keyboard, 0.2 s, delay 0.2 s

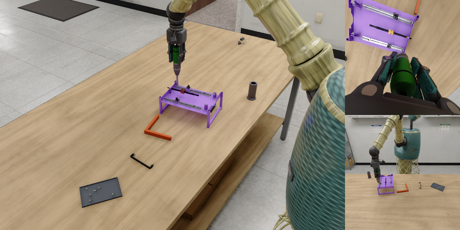R 0 705 1371, -1 100 2, -89 -2 46, 35. Base. Camera 946, -2 61 79, 100 3 0

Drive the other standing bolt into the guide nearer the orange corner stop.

> d1 f1 w1 x35
